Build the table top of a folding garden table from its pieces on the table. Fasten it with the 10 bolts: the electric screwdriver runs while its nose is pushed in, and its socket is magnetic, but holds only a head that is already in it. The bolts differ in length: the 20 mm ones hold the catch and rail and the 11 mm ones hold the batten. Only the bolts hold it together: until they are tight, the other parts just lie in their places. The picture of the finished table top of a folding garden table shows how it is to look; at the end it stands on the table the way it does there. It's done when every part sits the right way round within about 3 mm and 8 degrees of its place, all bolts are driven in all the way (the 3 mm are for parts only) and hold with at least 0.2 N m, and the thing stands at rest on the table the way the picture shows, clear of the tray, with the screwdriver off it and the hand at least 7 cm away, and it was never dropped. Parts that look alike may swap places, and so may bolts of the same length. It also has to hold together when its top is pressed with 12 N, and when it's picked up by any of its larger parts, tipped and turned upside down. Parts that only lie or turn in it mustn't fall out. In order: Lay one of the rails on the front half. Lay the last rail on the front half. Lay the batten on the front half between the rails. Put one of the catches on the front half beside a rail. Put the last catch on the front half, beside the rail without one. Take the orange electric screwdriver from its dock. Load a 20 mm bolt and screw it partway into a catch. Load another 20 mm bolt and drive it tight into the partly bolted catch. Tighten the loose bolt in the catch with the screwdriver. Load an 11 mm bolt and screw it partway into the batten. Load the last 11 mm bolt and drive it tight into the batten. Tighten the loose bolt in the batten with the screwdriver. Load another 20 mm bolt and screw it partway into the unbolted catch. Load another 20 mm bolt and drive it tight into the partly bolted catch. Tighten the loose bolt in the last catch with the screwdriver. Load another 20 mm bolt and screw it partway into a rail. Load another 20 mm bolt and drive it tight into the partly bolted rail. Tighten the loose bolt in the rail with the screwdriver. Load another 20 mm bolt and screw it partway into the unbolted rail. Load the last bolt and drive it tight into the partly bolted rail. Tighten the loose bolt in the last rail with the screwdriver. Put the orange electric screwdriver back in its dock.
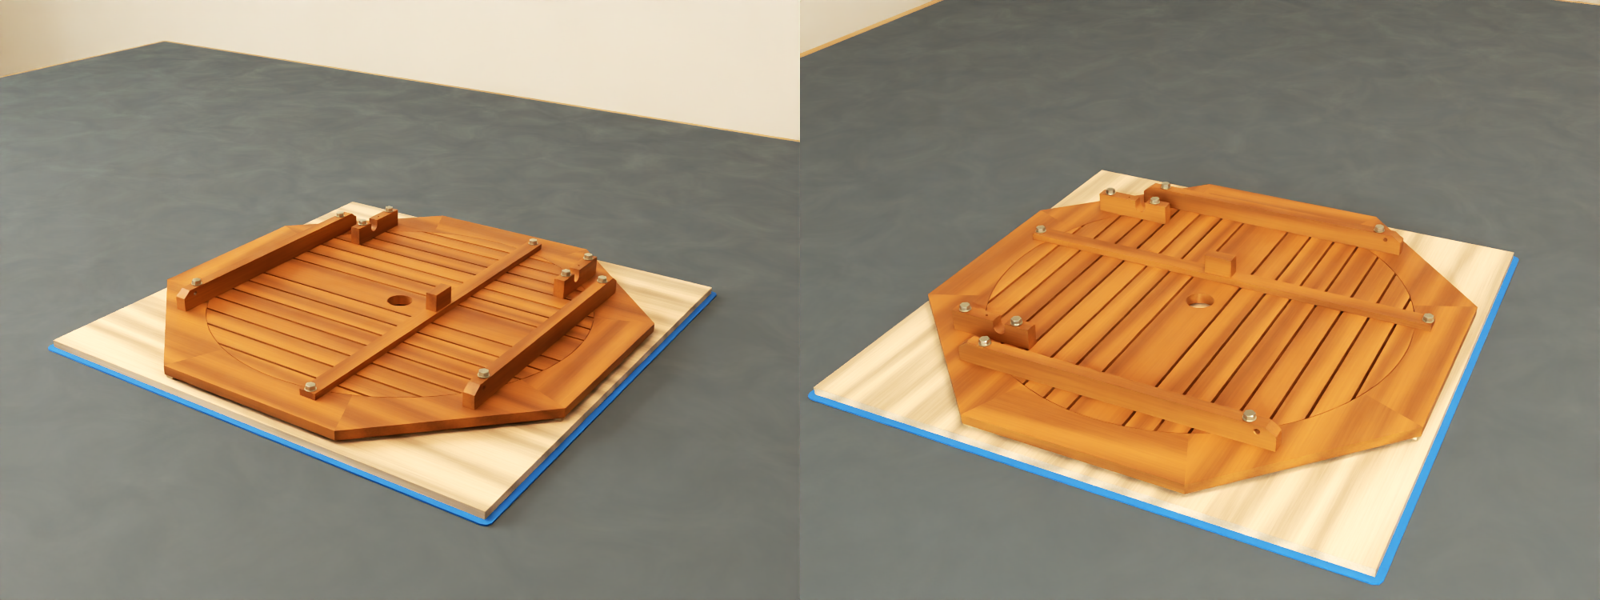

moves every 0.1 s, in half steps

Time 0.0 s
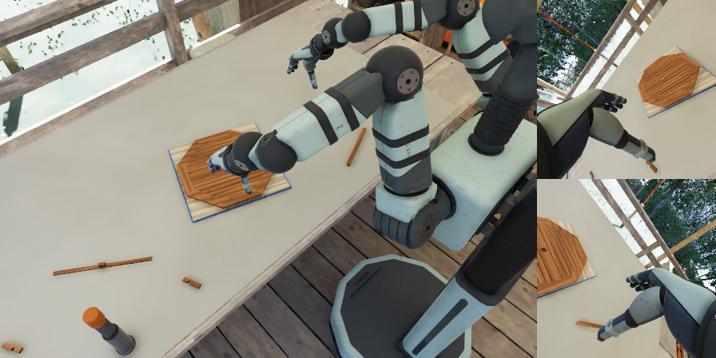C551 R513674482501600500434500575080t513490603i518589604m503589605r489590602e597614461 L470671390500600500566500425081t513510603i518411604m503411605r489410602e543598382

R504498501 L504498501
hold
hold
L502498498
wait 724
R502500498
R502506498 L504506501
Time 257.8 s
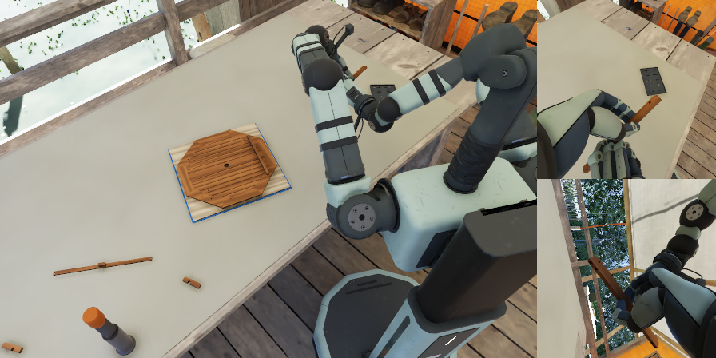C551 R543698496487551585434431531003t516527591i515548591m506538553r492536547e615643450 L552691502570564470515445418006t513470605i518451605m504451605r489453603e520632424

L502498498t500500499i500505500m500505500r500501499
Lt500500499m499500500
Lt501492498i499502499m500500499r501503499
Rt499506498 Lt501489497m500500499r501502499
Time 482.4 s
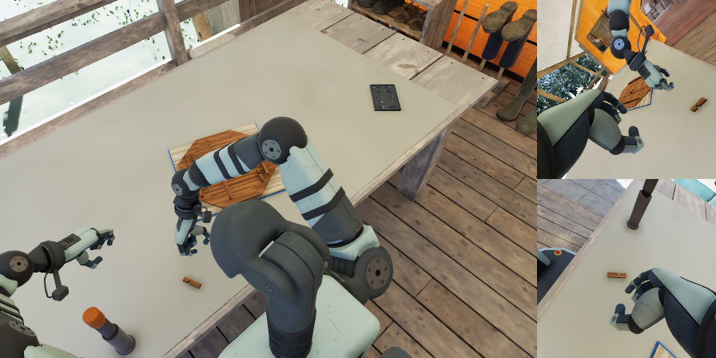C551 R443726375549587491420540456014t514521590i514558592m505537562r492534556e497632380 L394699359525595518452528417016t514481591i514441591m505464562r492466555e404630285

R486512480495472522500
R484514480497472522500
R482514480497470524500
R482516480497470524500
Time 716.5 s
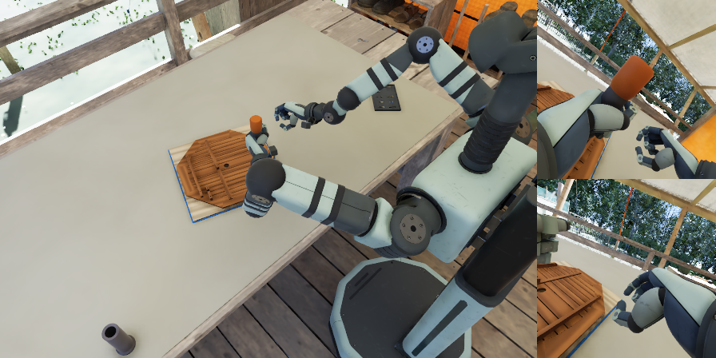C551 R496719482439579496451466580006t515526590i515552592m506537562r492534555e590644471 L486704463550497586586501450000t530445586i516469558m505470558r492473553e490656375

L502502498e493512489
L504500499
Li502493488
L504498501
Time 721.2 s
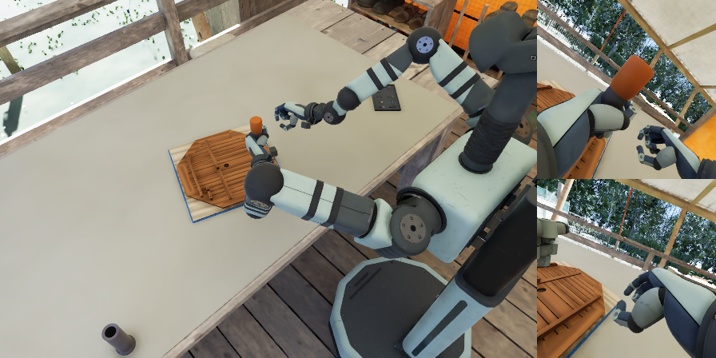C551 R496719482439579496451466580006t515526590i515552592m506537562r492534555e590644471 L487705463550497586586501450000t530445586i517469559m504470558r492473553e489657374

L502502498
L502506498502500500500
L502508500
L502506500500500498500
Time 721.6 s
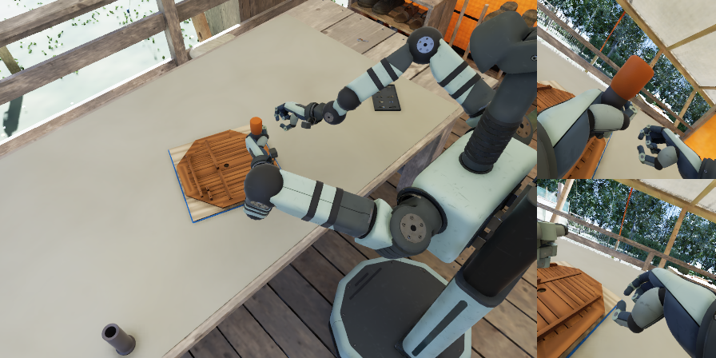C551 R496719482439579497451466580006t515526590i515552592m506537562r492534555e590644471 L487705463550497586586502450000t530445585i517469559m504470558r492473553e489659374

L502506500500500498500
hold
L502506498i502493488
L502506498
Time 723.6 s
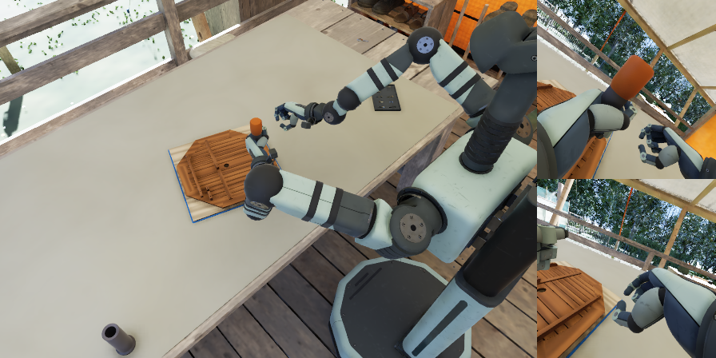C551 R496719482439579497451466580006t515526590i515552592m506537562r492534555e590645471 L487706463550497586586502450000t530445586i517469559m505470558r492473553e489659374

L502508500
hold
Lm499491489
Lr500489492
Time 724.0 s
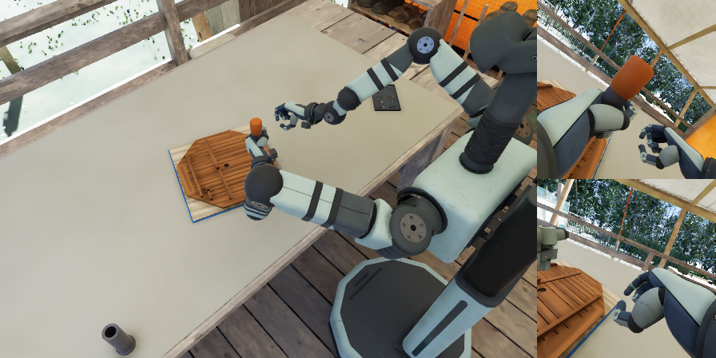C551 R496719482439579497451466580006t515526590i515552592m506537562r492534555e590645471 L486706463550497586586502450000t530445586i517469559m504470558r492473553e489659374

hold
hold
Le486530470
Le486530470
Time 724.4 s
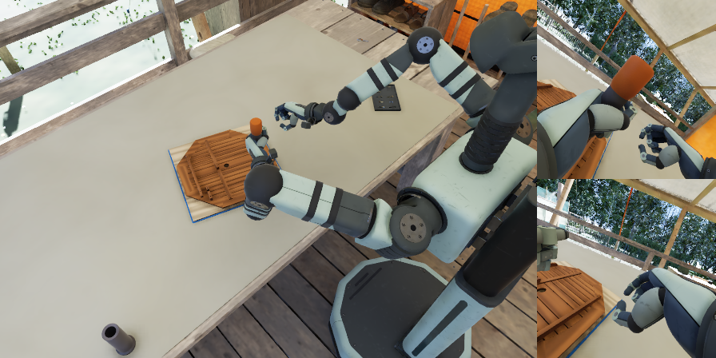C551 R496719482439579497451466580006t515526590i515552592m506537562r492534555e590645471 L486706463550497586586502450000t530445586i517469559m504470558r493473553e489659374

Le486530470
Lm501491489e486530470
L502506498e486530470
L502502498r499490492
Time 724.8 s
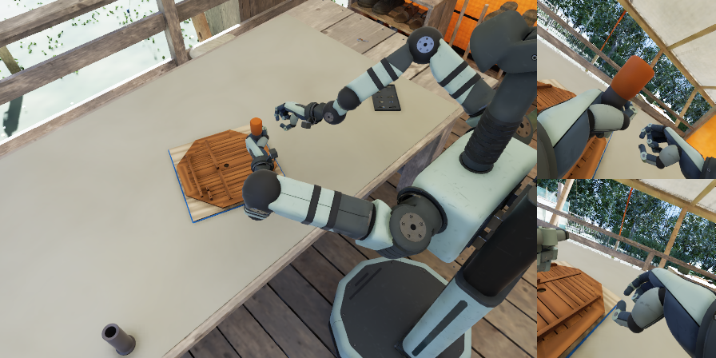C551 R496719482439579496451466580006t515526590i515552592m506537562r492534555e590644471 L486706463550497586587502450000t530445586i517469559m505470558r493473553e488661372

L502496496500500500500
L502490500
L502488500m500491489
L502474498500500500500r499490492
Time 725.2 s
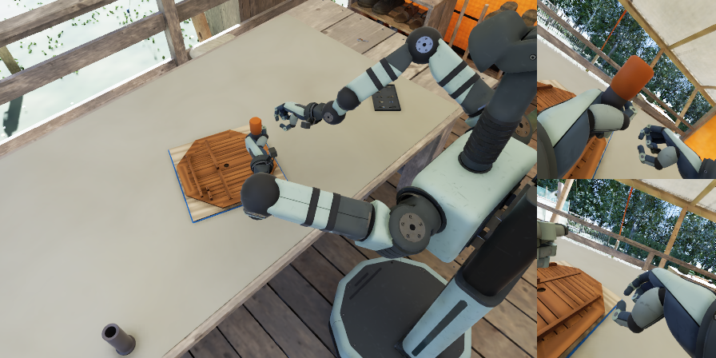C551 R495719482439580496451466580006t515526590i515552592m506537562r492534555e590644471 L486705463550497586586501450000t530445586i517469559m505470558r493473553e487660369

L504458497
L506460497
L504470499
L502482500
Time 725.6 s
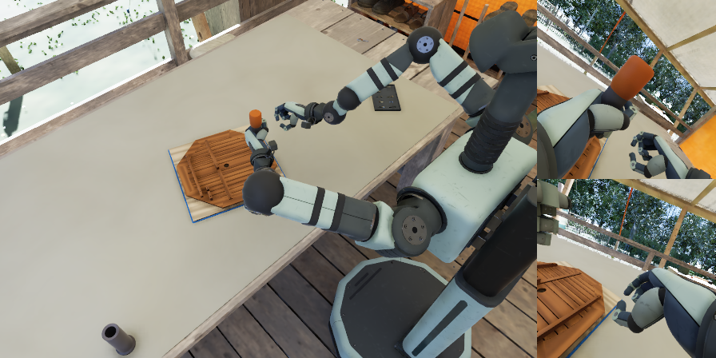C551 R496719482439579497451466580006t515526590i515552592m506537562r492534555e590644471 L487697463550497586586501450000t530445586i517469559m505470558r492473553e489654367

hold
L502496500
Lm500491489
hold
hold
hold
hold
hold
hold
hold
hold
Lr499490492
hold
Li502493487
hold
hold
hold
hold
hold
Li502493488
hold
Lt499496497
hold
hold
hold
hold
hold
hold
hold
hold
Li501493488
hold
hold
Lt498497498
hold
hold
hold
hold
hold
Lt499497499
hold
hold
Lt499496498
hold
hold
hold
hold
Lt499496497i502493488
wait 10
Lr500489493
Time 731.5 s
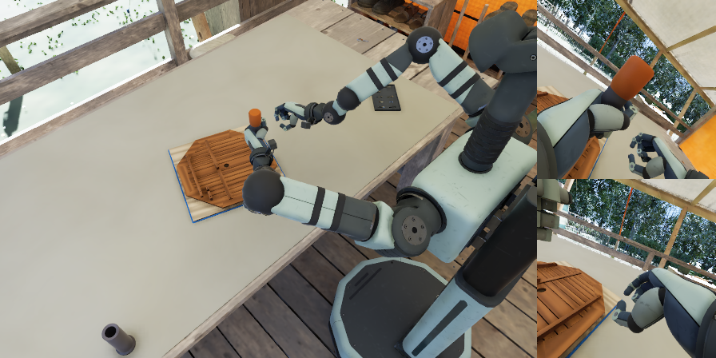C551 R496719482439579496451466580006t515526590i515552592m506537562r492534555e590644471 L486697463550497586586501450000t530445585i517469558m505470558r492473553e489654366

hold
hold
hold
Lr499490492
Lt499496498
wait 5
Lr499490492
hold
hold
hold
Lt499495497m501491489
hold
hold
hold
Li501492489m500491489
hold
hold
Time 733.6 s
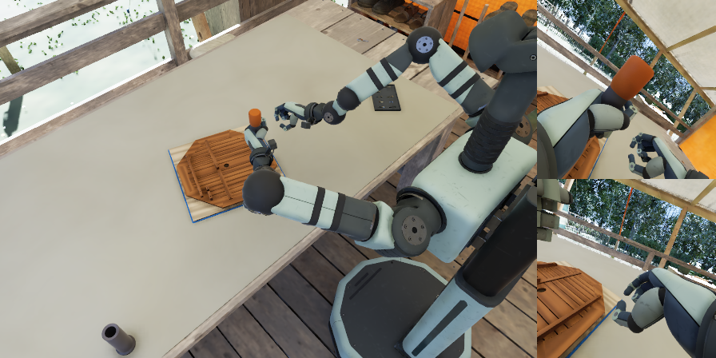C551 R496719482439579496451466580006t515526590i515552592m506537562r492534555e590644471 L486697463550497586586501450000t530445585i516469559m505470558r492473553e489654366

Lt498496497
hold
hold
Li502493488
hold
hold
Lm500491489
Lt499497498r499490491
hold
hold
hold
hold
hold
hold
hold
Lr499489492
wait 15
Lt499496498
Lr499489493
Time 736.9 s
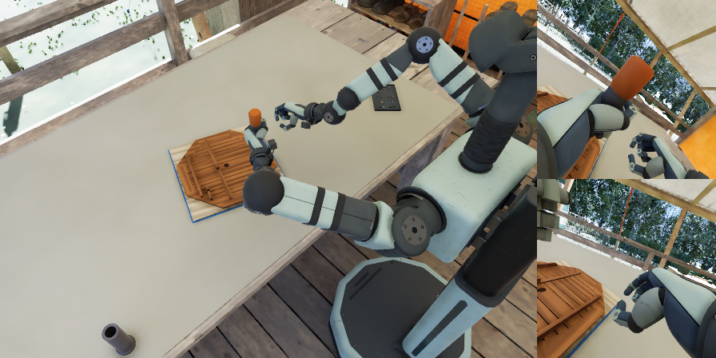C551 R496719482439579496451466580006t515526590i515552592m506537562r492534555e590644471 L486697463550497586586501450000t530445585i517469559m505470558r492473553e489654366

hold
Li501493488
hold
hold
Lr500490492
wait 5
Li502493488
R506498501i500499500
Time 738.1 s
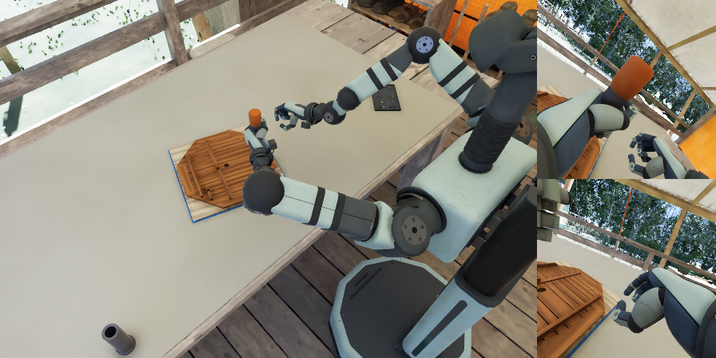C551 R496719482439579496451466580006t515526590i515552592m506537562r492534555e590644471 L486697463550497586586501450000t530445586i517469559m505470558r493472553e489654366

R513500506500502498500t500502499i500498499m500500499r500500499
R524502515499504496500r500500498 Lr499490491
R541506527499506494500m500500498
R555510539497508490500t500500501i500501501m500500501r500500501
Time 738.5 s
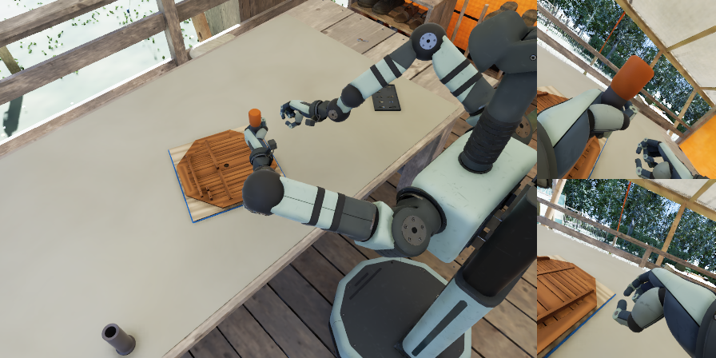C551 R502721486443582498452469582003t515528590i515551591m506537560r492534553e592643473 L486697463550497586586501450000t530445586i517469559m505470558r492473553e489654366

R571510547498510488500i500501501 Lt498496498
R580510553496512485500
R584512553496514485500
R584512553496514485500
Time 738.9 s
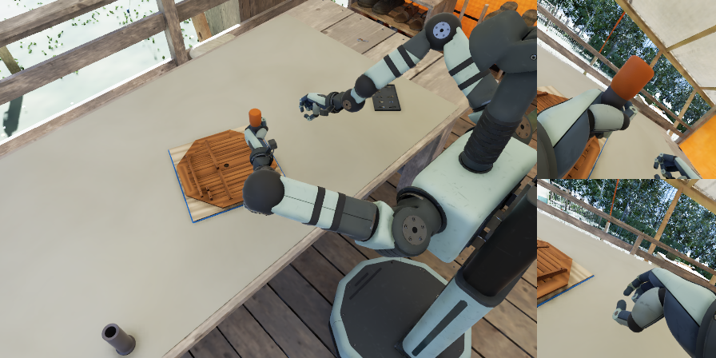C551 R517723496450587500457475587004t515528591i515552592m506537562r492534555e601639478 L486697463550497586586501450000t530445586i517469559m505470558r492473553e489654366

R584510555498514484500
R583510557496512483500
R583510559496512485500
R583510559496514485500 Lm500491489r499490492
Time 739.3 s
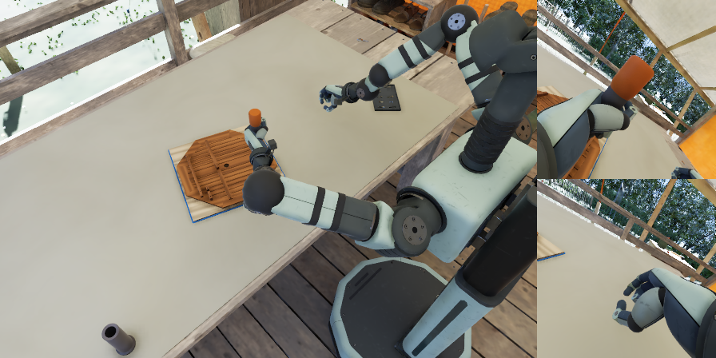C551 R535726509461592502463482591004t515528591i515552592m506537562r492534555e612637482 L486697463550497586586501450000t530445586i517469559m505470558r492473553e489654366

R581510557498514484500
R579512557498512484500e540504517
R579512559496512485500
R581514559496514485500 Lt499496497
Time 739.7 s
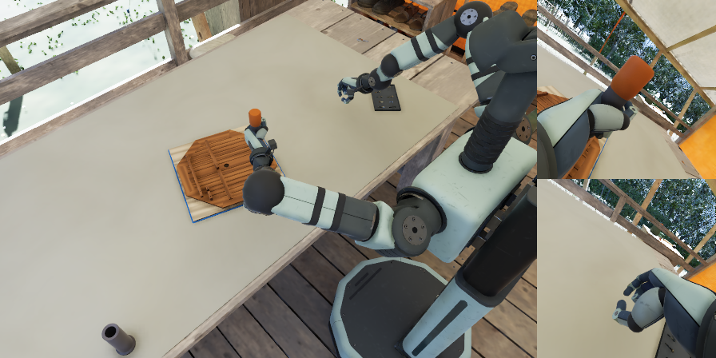C551 R554729523473596503471489595004t515528591i515552592m506537562r492534555e622637485 L486697463550497586586501450000t530445586i517469559m504470558r492473553e489654366

R581514557496514483500
R580512555496514483500
R580512555498512486500
R579514557498512486500
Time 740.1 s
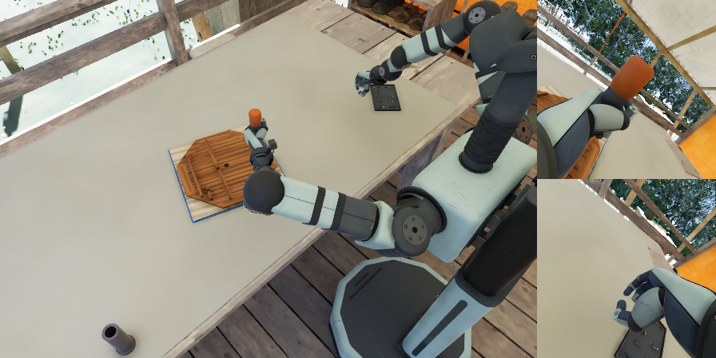C551 R572733535485599502480495598004t515528591i515552592m506537562r492534555e629637487 L486697463550497586586501450000t530445585i517469559m504470558r492473553e489654366

R581516559498514484500
R582514555496514483500
R578514550496512485500 L502498498
R569516545498510488500e512522514
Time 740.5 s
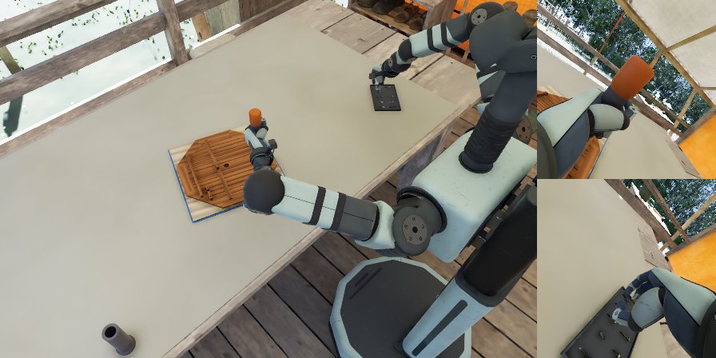C551 R589736547496600500489499599004t515528591i515552592m506537562r492534555e633640489 L487697463550497586586501450000t530445585i517469559m504470558r492473553e489654366

R550528533499508490500 Lr499489493
R530536518499506494500
R511534505
R502522500
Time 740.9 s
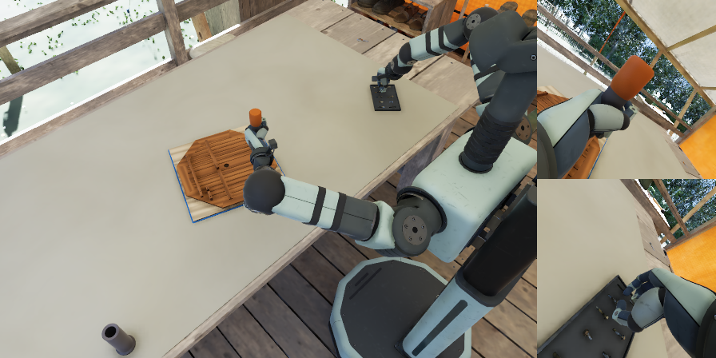C551 R594743551500600499492501600004t515528591i515552592m506537562r492534555e633645492 L487697463550497586586501450000t530445585i517469559m504470558r492472553e489654366

R500508498 Lt499497498
Li501493487
hold
Lr499490492
hold
hold
Lr500490492
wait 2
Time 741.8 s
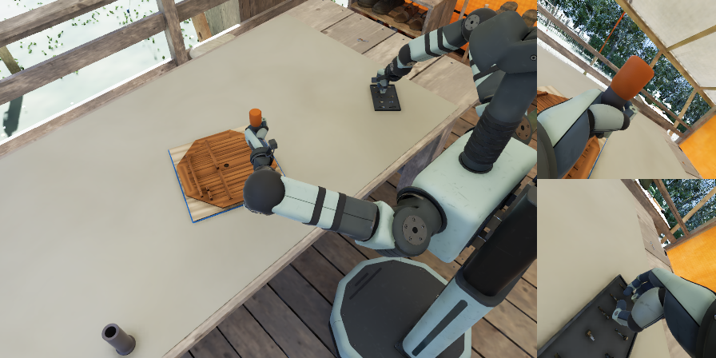C551 R594744551500600499492501600004t515528591i515552592m506537562r492534555e633646493 L487697463550497586586501450000t530445585i517469558m505470558r492473553e489654366

Li502493488
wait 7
Lm501491489
hold
Lt498496498
hold
hold
Lr499490491
Lt499496498
Lm500491489
hold
hold
hold
hold
Lr499490492
Lt499495497
hold
hold
Lm500491489
hold
Li501492488
hold
hold
Lr499489493
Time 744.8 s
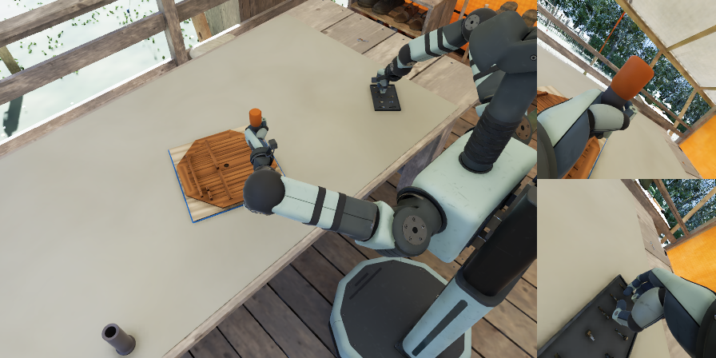C551 R594744551500600499492501600004t515528591i515552592m506537562r492534555e633646493 L487697463550497586586501450000t530445586i516469558m505470558r492473552e489654366

Lt498496497
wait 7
Lr500490492
hold
hold
Li502493488
hold
Lt499497498
hold
hold
Lr499490491
hold
hold
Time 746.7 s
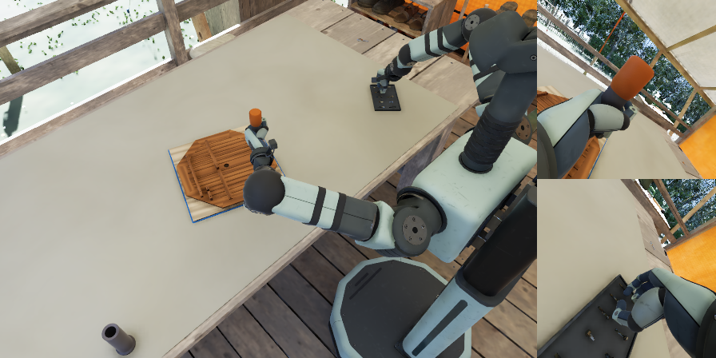C551 R594744551500600499492501600004t515528591i515552592m506537562r492534555e633646493 L487697463550497586586501450000t530445585i517469558m505470558r492473553e489654366

hold
hold
Li502492489
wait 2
Lr499490492
R498502498
R494504497
R492508497
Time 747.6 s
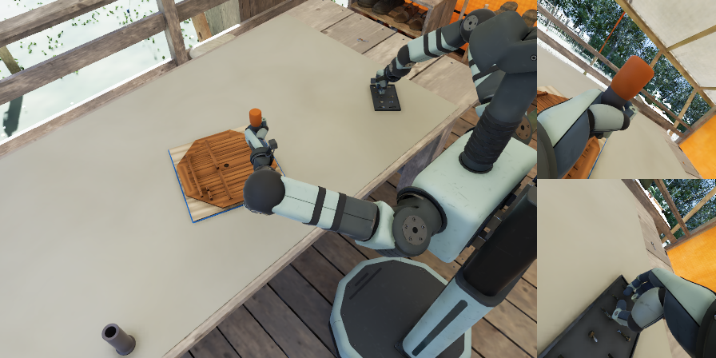C551 R593745551500600499492501600004t515528591i515552592m506537562r492534555e632646493 L487697463550497586586501450000t530445585i517469559m505470558r492473553e489654366

R494510497
R496510499502498500500
R498510500
R500506498 Lt499496498
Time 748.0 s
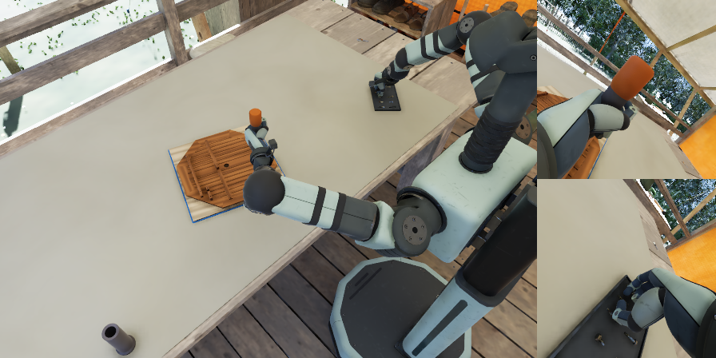C551 R592748551500600500491500600004t515528591i515552592m506537562r492534555e631648494 L487697463550497586586501450000t530445585i517469559m505470558r492473553e489654366

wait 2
R502498498
Lr499489493
Li501493488
hold
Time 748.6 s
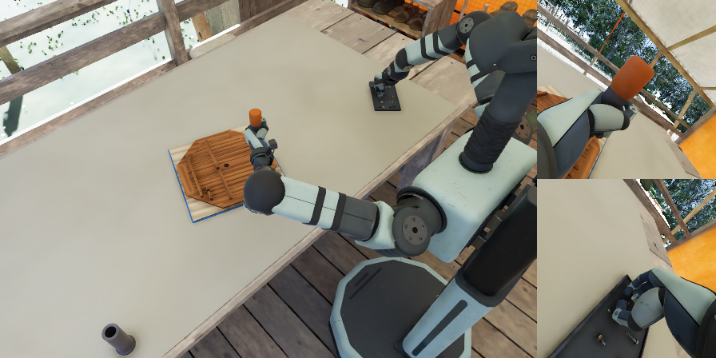C551 R592748551500600500491500600004t515528591i515552592m506537562r492534555e631648494 L487697463550497586586501450000t530445586i517469559m505470558r492473553e489654366

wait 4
Lr500490492
R502500498
Li502493488
R502502498
hold
Ri500499500
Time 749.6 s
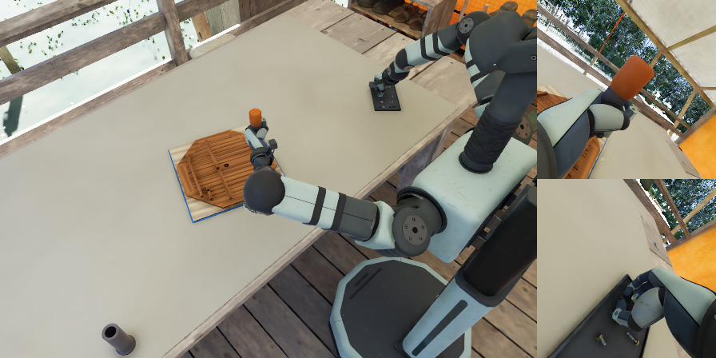C551 R593748551500600500491500600004t515528591i515552592m506537562r492534555e631648494 L487697463550497586586501450000t530445586i517469559m505470558r493472553e489654366

R500500498t500504500i500496500
Rt500505500i501495500 Lr499490491
Ri501495500
R502500498t500503500i501495500
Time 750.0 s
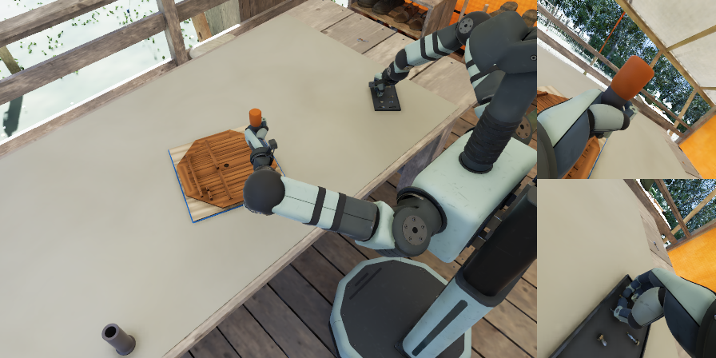C551 R592748551500600500491500600000t515532591i516547592m506537562r492534555e630648494 L487697463550497586586501450000t530445586i517469559m505470558r492473553e489654366

Rt500503500i500495500
Rt500503500
R502502498t500500499i500499499
R502502498t500503497i500498498m500500499r500500499
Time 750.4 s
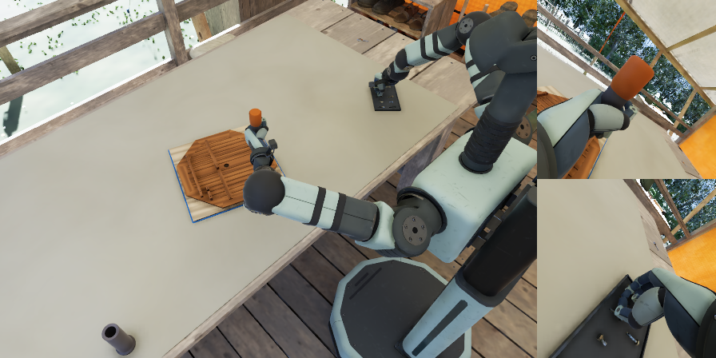C551 R592748551500600500491500600000t515533591i516544592m506537562r492534555e630648494 L487697463550497586586501450000t530445586i517469559m505470558r492473553e489654366

Ri501497498m500500497r500500497
R502500498
Rm500500497 Lr499490492
Rm500500497r500500498
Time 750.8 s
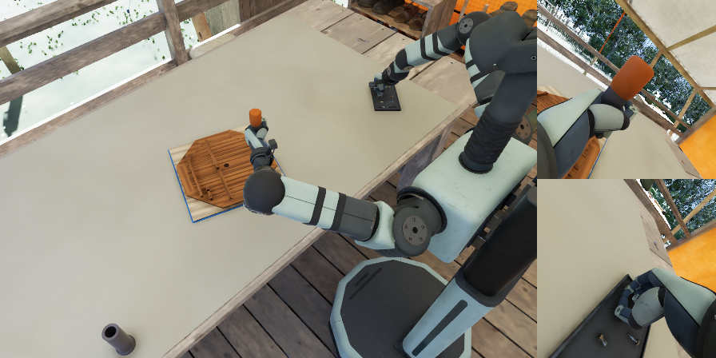C551 R592748551500600500491500600000t515533590i516544591m506537558r492534552e630648494 L487697463550497586586501450000t530445586i517469559m505470558r492473553e489654366

Rr500500498
Rm500500497r500500498
Rr500501498
Rm500500498
hold
Rr500501499e467490490
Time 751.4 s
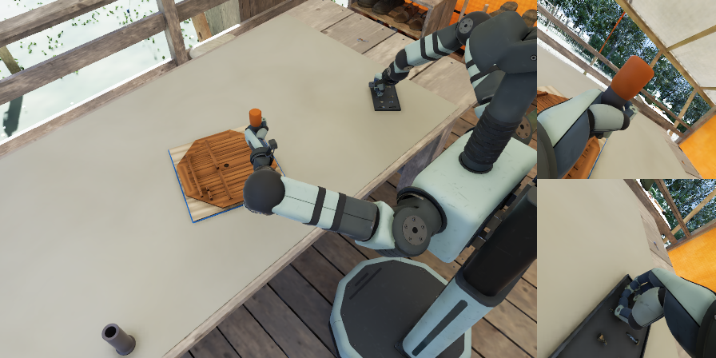C551 R592748551500600500491500600000t515533590i516544591m506537555r492535549e630648494 L487697463550497586586501450000t530445586i517469559m505470558r492473553e489654366

hold
hold
Rt501503499 Li501493488
hold
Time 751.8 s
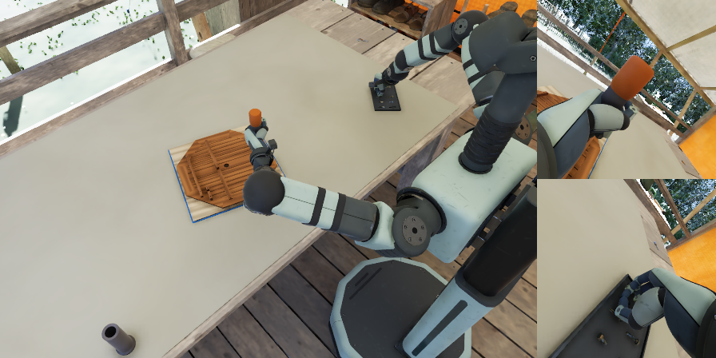C551 R592748551500600500491500600000t515533590i517544591m506537554r492536549e627647492 L487697463550497586586501450000t530445586i517469559m505470558r492473553e489654366

hold
R502496498t500502500
R502492500i500498499m500500501 Lr499489493
R502484500t500501500r500500501
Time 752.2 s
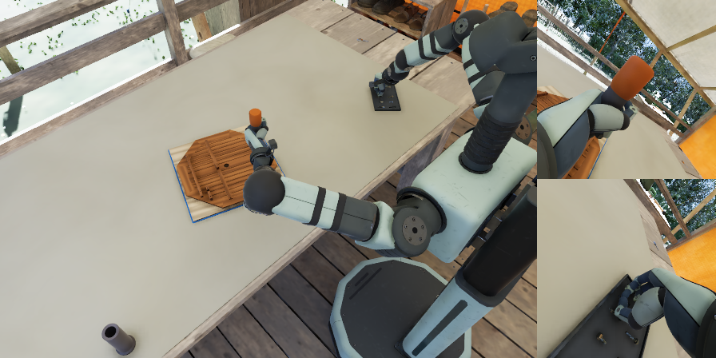C551 R593748551500600500491500600000t515533590i516544591m506537554r492536549e627646492 L487697463550497586586501450000t530445586i516469558m505470558r492473553e489654366

R502476498m500500502r500499502 Lm500491488
R502472496
R502474498i500499499m500500502 Lr499490492
R502482498r500500501 Li502493488
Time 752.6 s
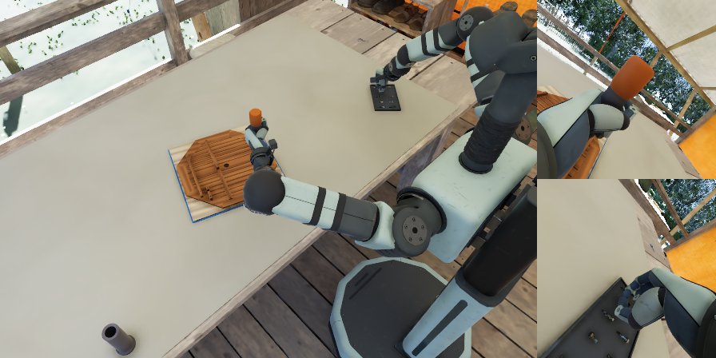C551 R593743551500600500491500600000t515533590i516544591m506537557r492535550e628643491 L487697463550497586586501450000t530445586i516469559m504470558r492472553e489654366

Rr500500501
Rm500500501
Rr500500501
hold
R500498498
hold
Lr500490492
